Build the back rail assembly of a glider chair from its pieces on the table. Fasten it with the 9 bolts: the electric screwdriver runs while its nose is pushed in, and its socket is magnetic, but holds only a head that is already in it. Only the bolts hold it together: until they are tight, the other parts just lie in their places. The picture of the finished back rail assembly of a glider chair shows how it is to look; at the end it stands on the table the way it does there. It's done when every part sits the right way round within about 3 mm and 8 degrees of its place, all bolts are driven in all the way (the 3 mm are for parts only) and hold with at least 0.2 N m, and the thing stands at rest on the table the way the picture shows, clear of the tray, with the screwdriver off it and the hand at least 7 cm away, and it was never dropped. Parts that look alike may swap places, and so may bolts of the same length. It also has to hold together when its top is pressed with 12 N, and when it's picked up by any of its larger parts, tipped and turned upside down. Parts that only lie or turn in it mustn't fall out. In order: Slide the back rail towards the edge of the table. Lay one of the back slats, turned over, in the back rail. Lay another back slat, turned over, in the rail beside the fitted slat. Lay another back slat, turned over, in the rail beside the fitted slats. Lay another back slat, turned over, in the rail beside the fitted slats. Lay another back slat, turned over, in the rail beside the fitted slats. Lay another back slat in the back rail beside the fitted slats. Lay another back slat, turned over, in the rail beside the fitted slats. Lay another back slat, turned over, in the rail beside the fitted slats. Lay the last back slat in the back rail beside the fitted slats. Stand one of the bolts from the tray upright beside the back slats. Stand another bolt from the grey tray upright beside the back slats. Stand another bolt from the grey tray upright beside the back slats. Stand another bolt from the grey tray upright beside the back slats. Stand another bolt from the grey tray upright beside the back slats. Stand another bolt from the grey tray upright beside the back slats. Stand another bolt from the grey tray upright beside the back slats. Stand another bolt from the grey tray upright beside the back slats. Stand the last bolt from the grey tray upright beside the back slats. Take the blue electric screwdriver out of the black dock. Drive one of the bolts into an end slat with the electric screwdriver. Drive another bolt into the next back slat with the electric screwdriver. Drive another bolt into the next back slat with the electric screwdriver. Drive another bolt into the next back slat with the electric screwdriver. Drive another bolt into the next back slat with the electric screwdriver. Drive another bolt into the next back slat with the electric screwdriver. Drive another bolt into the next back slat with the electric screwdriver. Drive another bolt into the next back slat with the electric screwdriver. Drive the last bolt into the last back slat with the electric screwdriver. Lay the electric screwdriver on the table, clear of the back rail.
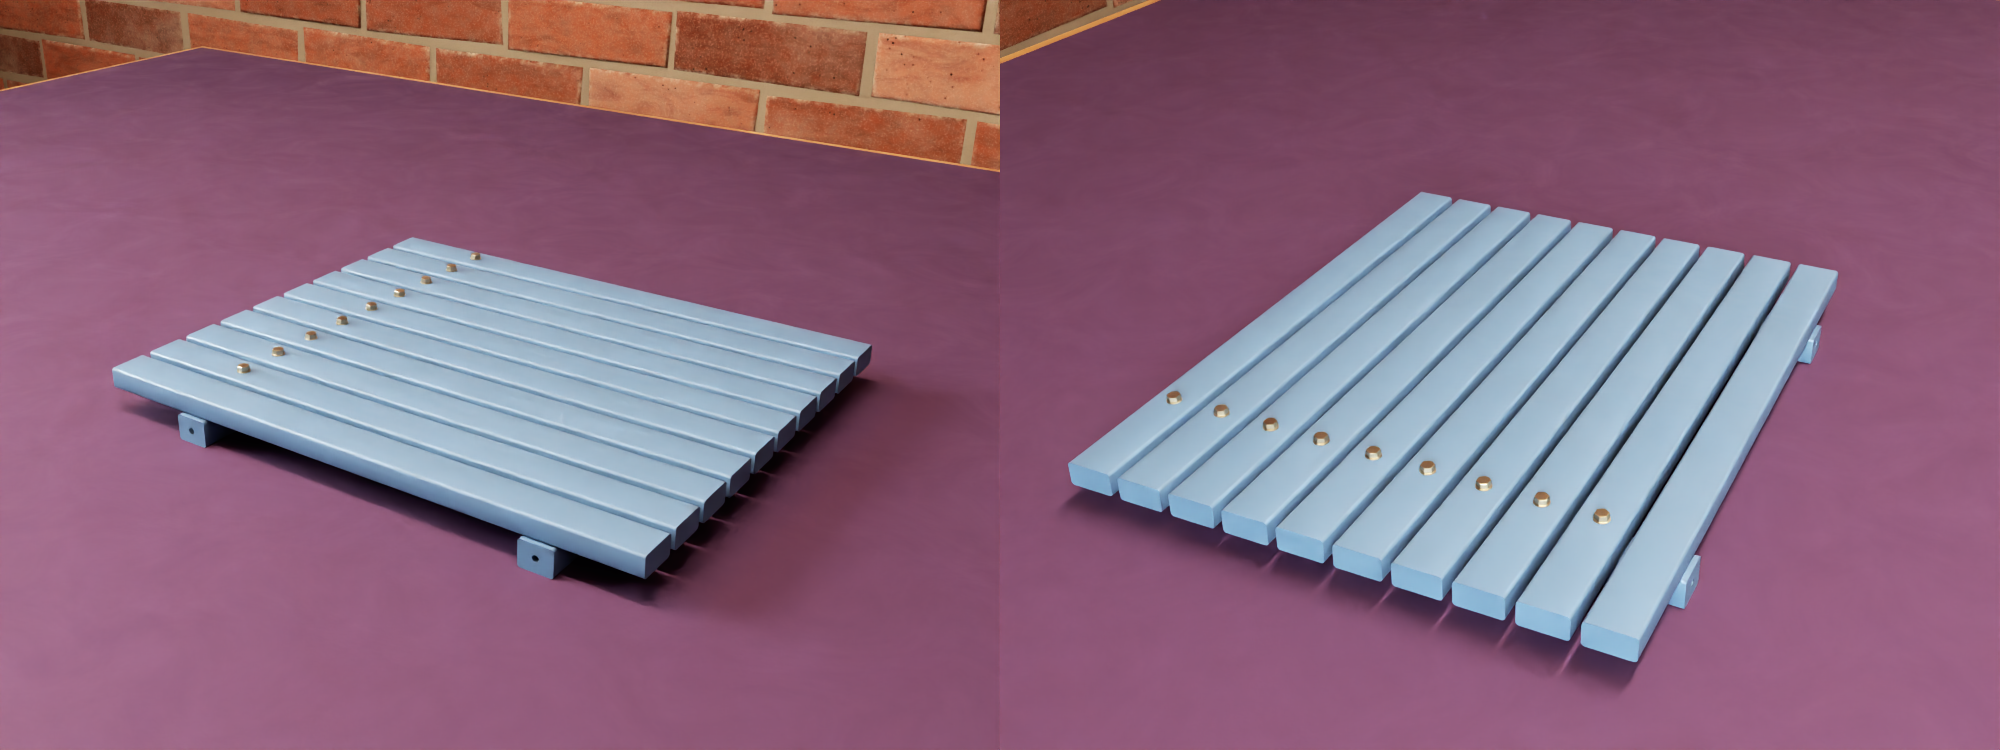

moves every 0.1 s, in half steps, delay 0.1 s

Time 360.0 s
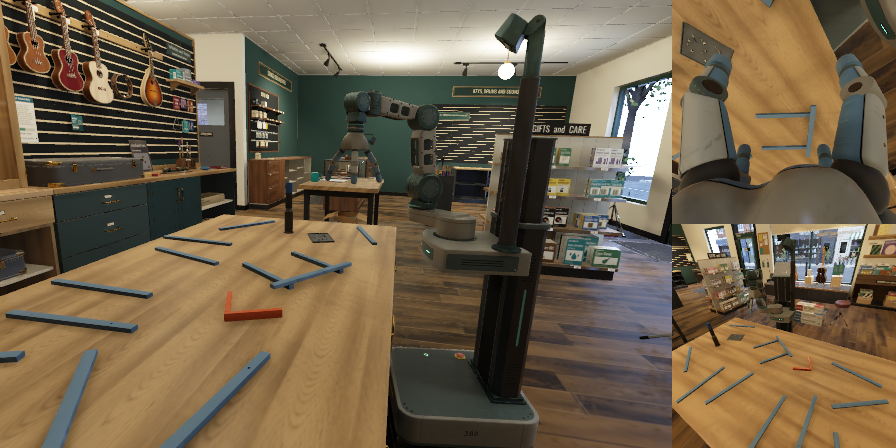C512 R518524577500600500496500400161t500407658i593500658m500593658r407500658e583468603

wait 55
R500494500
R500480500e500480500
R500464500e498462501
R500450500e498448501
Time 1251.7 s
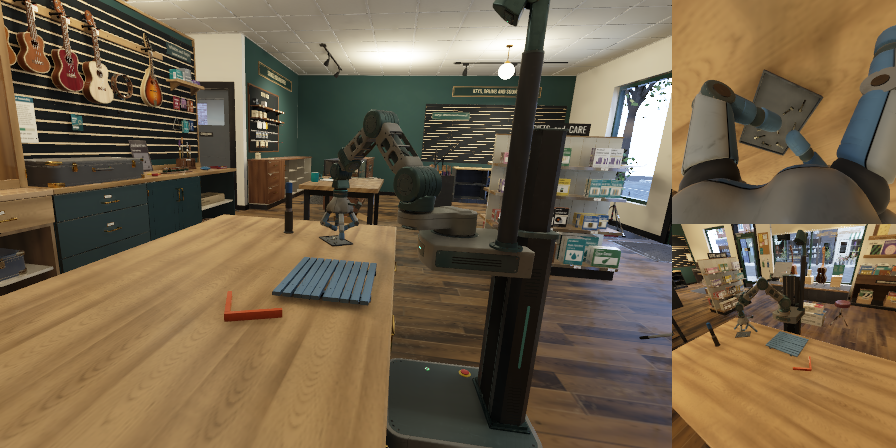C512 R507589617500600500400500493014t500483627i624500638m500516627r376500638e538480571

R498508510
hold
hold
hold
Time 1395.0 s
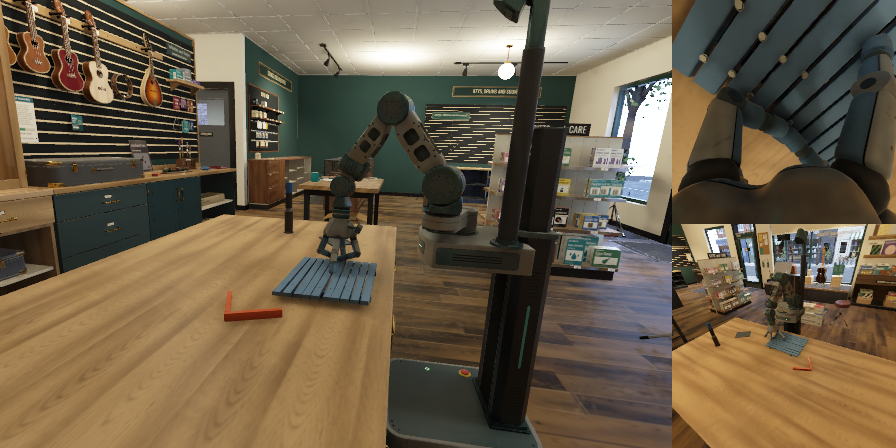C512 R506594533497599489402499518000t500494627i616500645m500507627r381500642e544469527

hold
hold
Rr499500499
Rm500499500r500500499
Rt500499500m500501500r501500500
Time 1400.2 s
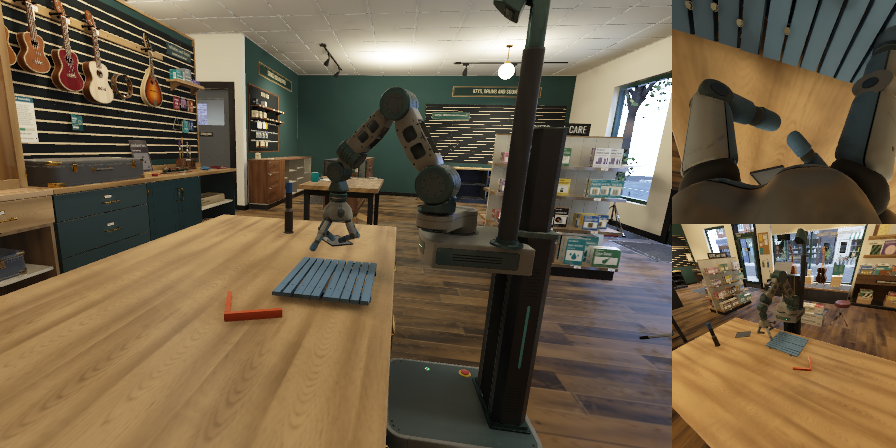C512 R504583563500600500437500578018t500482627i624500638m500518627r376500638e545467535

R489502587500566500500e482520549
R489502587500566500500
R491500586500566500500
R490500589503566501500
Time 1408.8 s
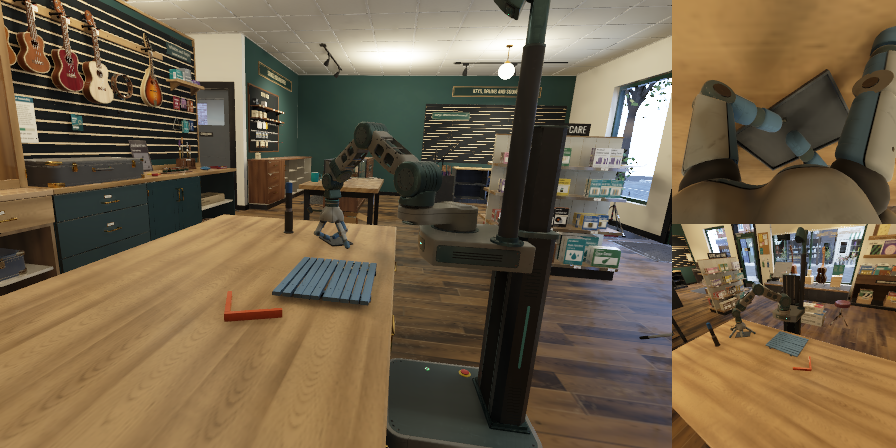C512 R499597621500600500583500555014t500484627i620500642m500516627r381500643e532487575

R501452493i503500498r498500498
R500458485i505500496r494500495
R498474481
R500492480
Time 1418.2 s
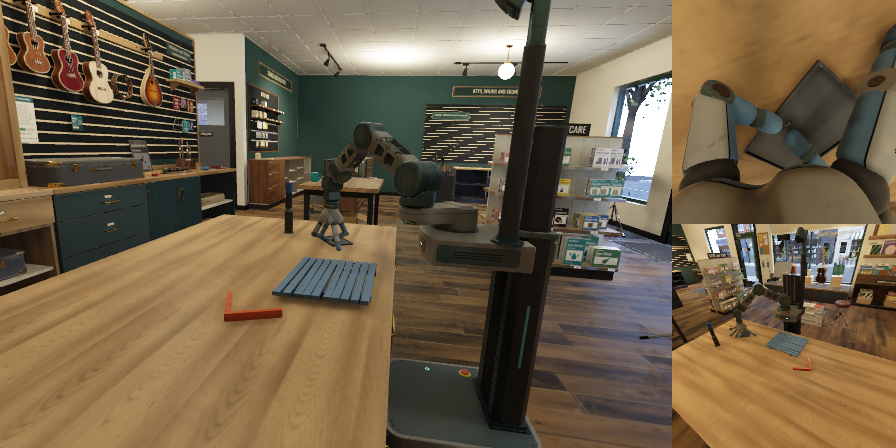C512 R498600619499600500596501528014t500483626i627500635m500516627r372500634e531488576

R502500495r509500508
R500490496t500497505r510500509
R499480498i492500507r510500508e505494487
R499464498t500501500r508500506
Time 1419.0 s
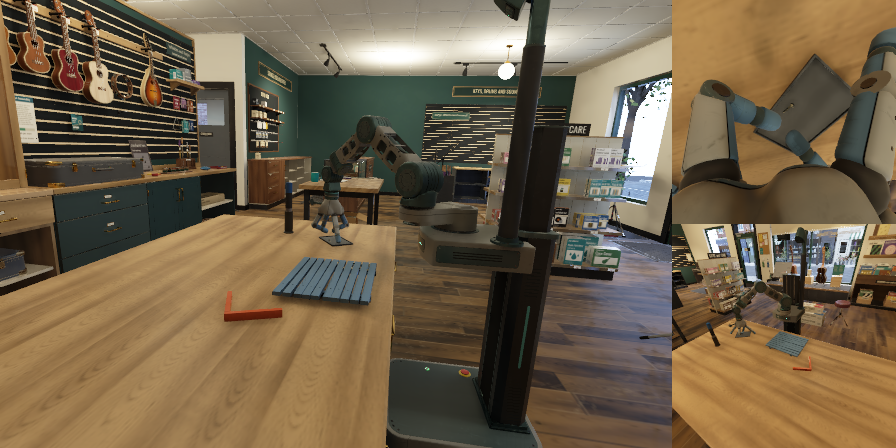C512 R498589617500600500596500529015t500483628i622500640m500516627r378500640e534482570

R497500488
R498510490
R498512494
hold
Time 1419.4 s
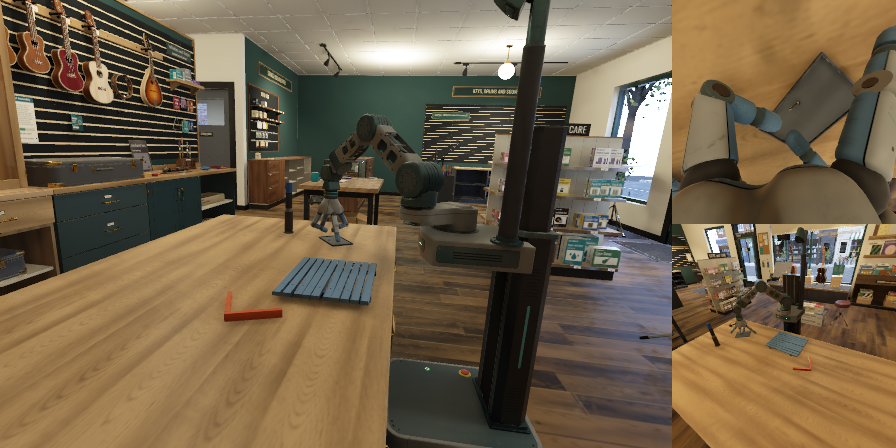C512 R497590615500600500596500529014t500483627i624500639m500516627r376500638e533482569

hold
hold
R500502500
hold
hold
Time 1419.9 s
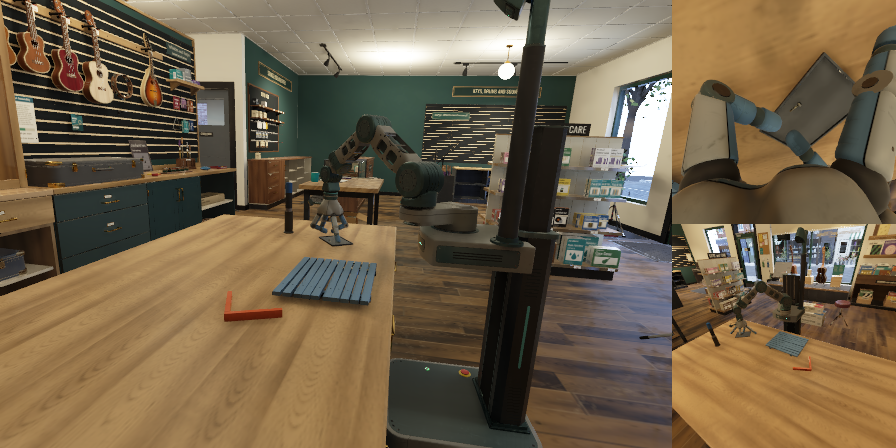C512 R497590615500600500596500529014t500483627i624500639m500516627r376500638e533482569

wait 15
R501502502
R502506506
R504512509
R505520513499500498500
R504526514
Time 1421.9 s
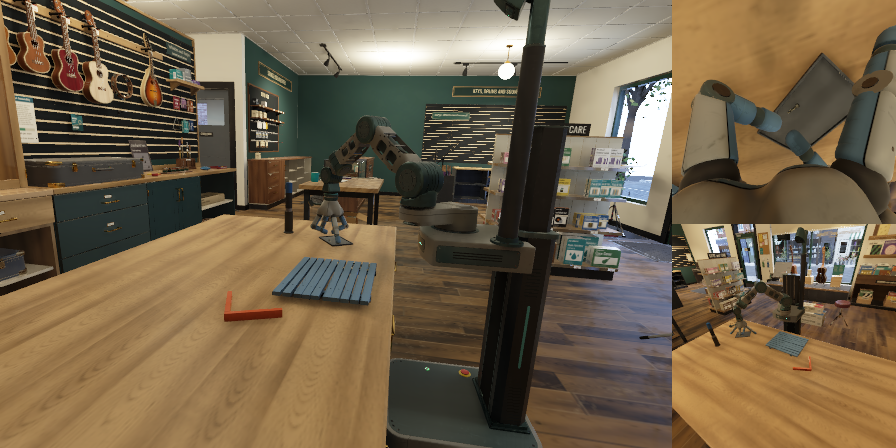C512 R498592616500600500596500529014t500483627i624500639m500516627r376500638e532484571

R502526510
R502524506
R501522502
R500524500
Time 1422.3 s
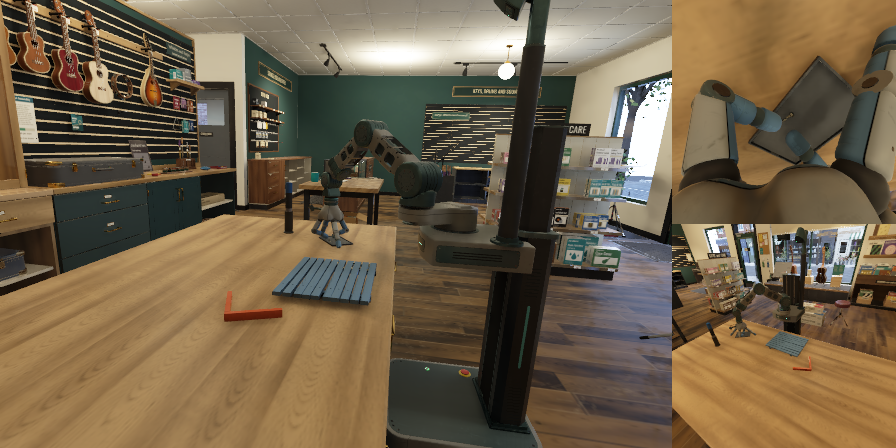C512 R498598618501600500596499529014t500483627i624500639m500516627r376500638e531487574

R500524500
R502524499i501500499r499500499
R502526499
R501526497t500500501r502500502
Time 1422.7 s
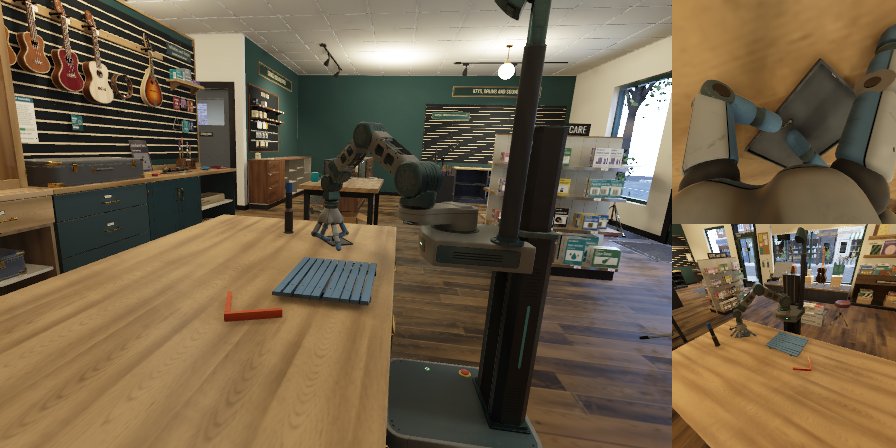C512 R498600619500600500596500529013t500484626i627500635m500516627r373500635e531488575

hold
Rt500499503i497500503r504500504
Rt500499504r505500505
Rt500498504i496500504r506500506
Rt500498505i495500505r507500507
Rt500497505i494500505
Rt500503503i495500505m500495500r506500506
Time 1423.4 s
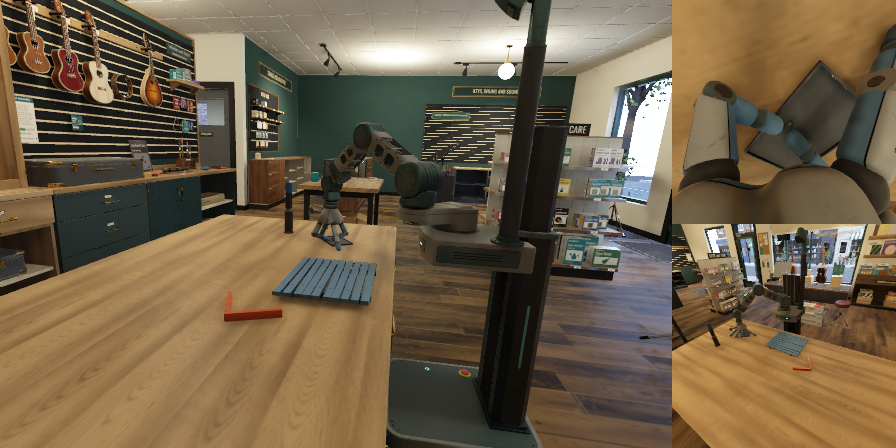C512 R498600619500600500596500529012t500485625i628500634m500516627r372500634e531488575

Ri496500504r504500504
Rt500503502i496500504m500495500
Rt500503502m500495500
Rt500504502m500495500
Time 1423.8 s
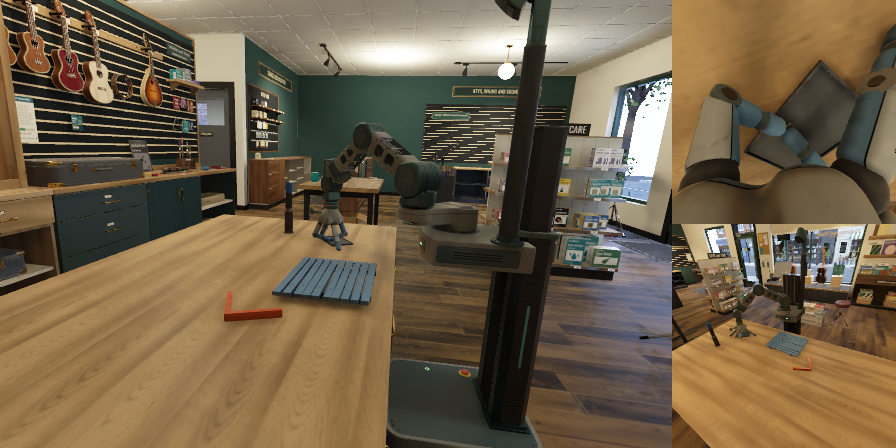C512 R498600619500600500596500529000t500491626i628500634m500510628r371500633e531488575

Rt500504501i496500504m500495500
Rt500501500i495500505m500498498r505500505
Rt500501499i493500507m500497497r507500507
Rm500497497
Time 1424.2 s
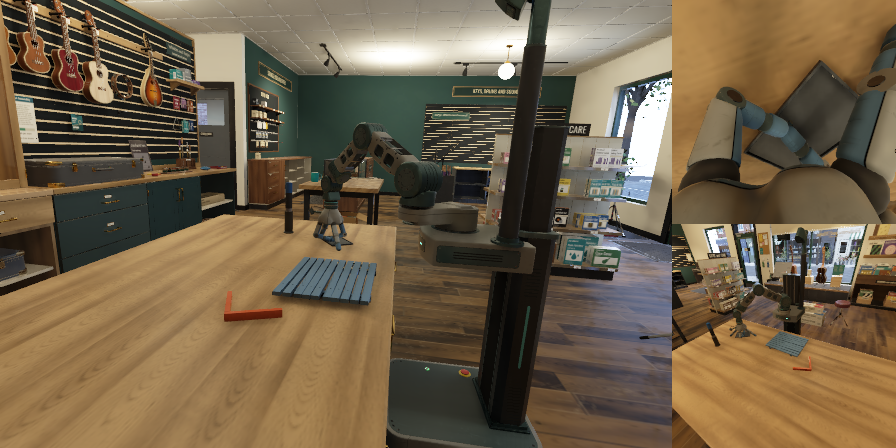C512 R498600619500600500596500529000t500493627i628500634m500507627r371500633e530488575

Rm500496497
Ri493500507
hold
hold
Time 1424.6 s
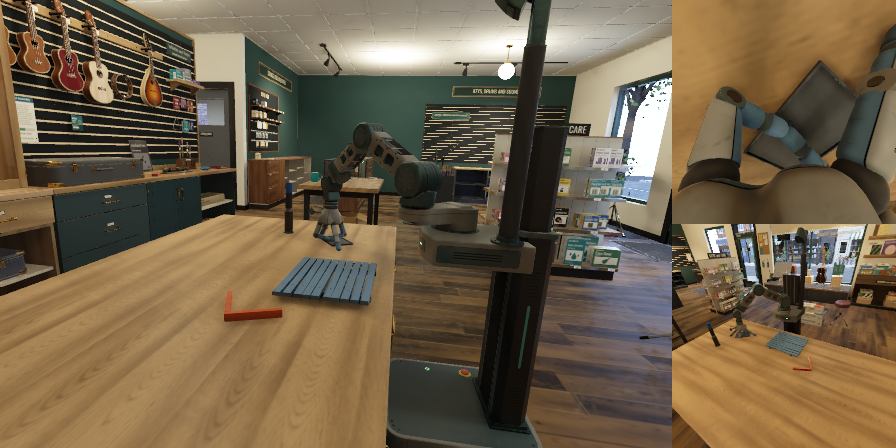C512 R498600619500600500596500529000t500493627i628500634m500507627r371500633e530488575

hold
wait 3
R503518497m500497498
R503514497m500498498
R503504497m500498499
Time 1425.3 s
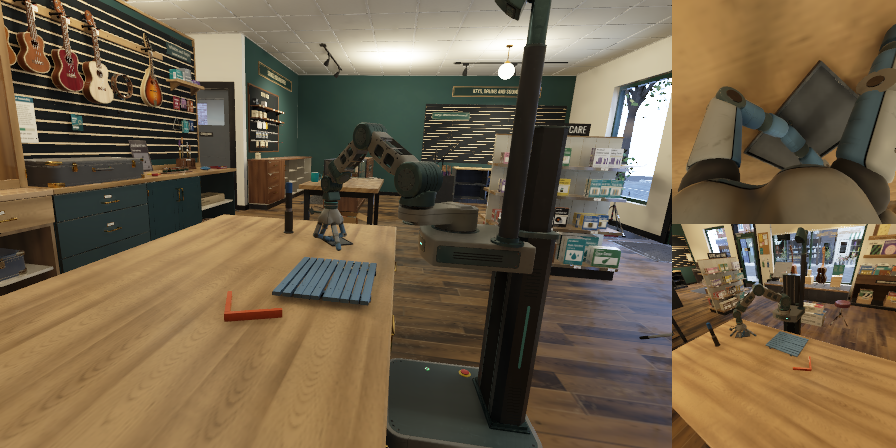C512 R498600619500600500596500529000t500493627i628500635m500507627r371500634e531488575

R504492494i493500507
R504478494500498500500i493500507m500499499r507500507
R502462490500492500500i493500507r507500507
R501450478498480501500t500500499i495500504r505500505
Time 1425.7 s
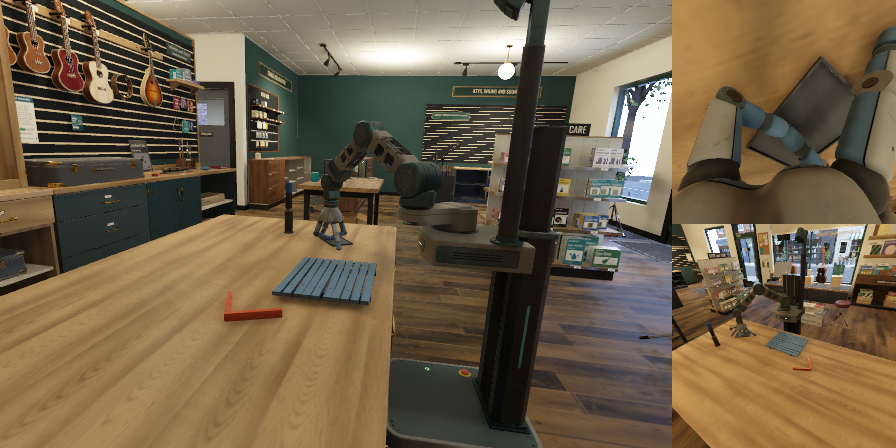C512 R499597618500600500595500530000t500493627i621500641m500507627r378500640e532485573

R500448459498466501500i498500502
R498450438497452499500r501500501
R496456424496440500500i498500501e518468440
R497470416496434502500i500500499
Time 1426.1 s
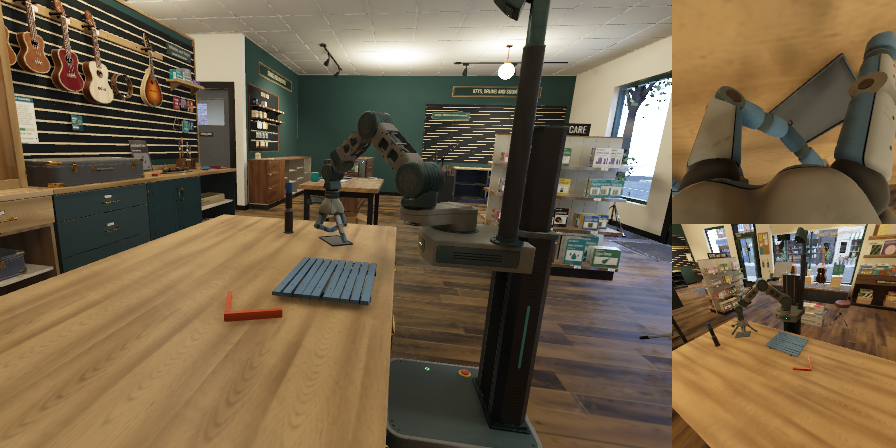C512 R498586608500600499583501556000t500493626i618500643m500507627r382500643e536477562

R501484415496432502500i499500500r499500499
R501494415496430502500i498500501
R500498413496430502500t500501500i498500502
R499498411497432503500
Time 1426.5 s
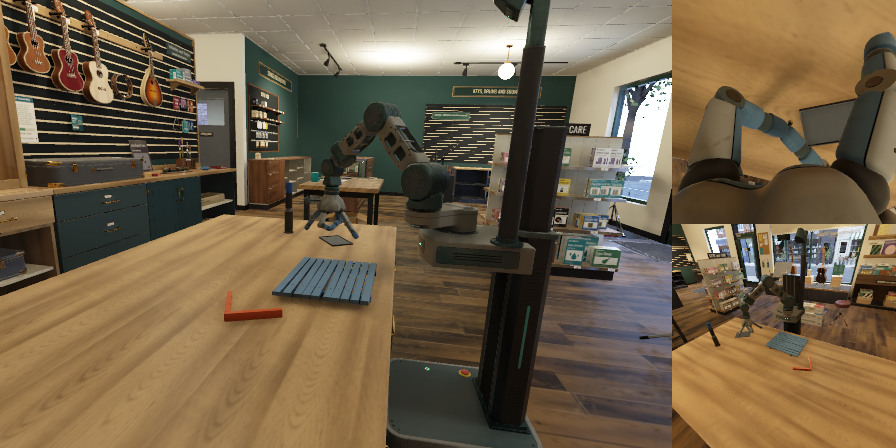C512 R498583589500600497544503590000t500493626i616500644m500507627r381500643e539472551

R499498411495432504500
R498498414495430504500
R498498414497430503500
R499500411497432503500
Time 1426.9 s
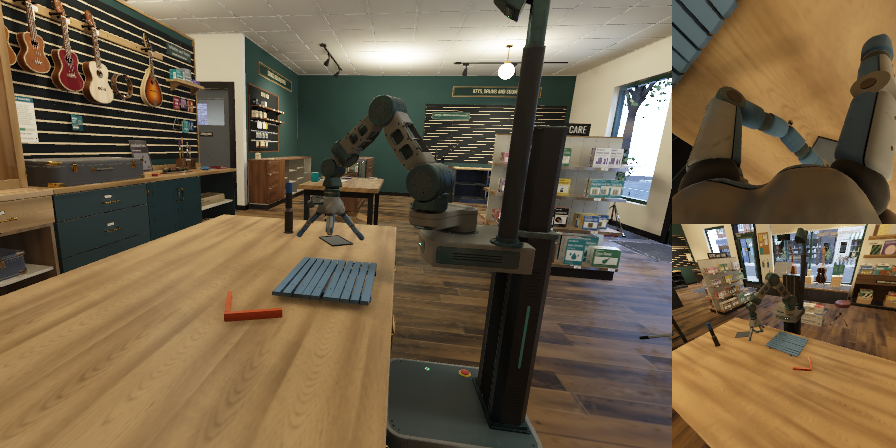C512 R498582570499600494494506600000t500493627i615500645m500507627r381500643e542468541

R500500413498432505500
R502500417496432506500
R503500416496432506500e514498457
R500500413496432506500
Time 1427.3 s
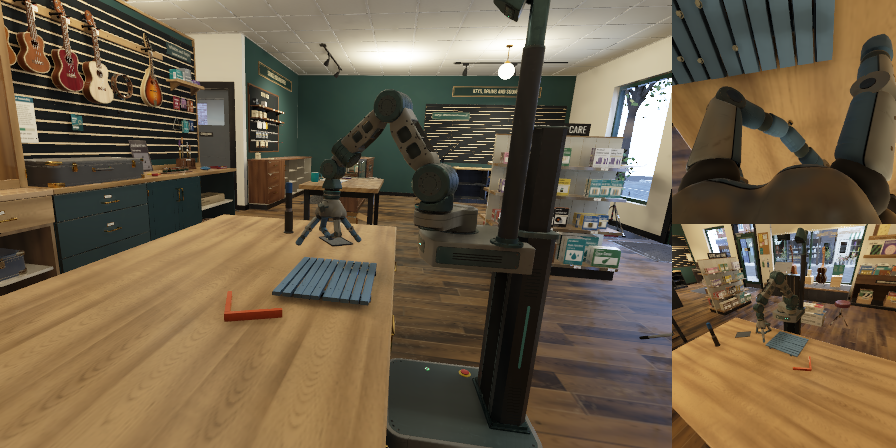C512 R498582552498600492445506583000t500493627i615500645m500507627r381500643e545467531

R500502413499432507500
R497512416499432507500
R498516418497436508500
R502524428497446508500
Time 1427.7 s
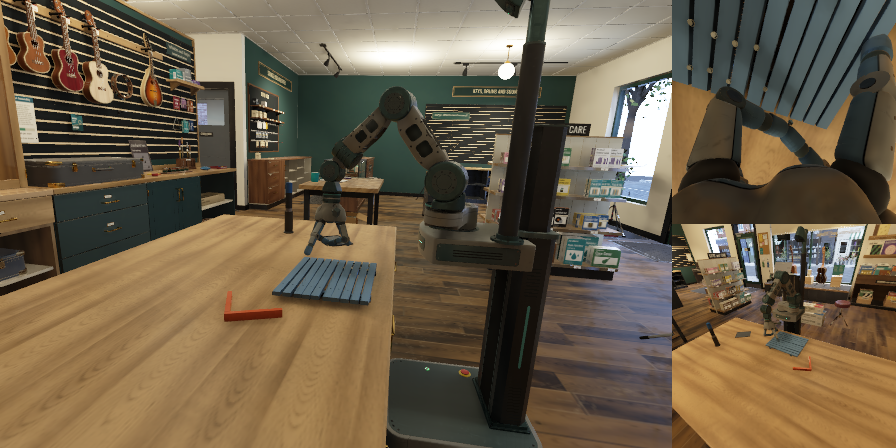C512 R498584531498599489409503541000t500493627i615500645m500507627r381500643e545467523

R503530445498458505500
R501528467500474504500
R499520483499486503500
R499510494
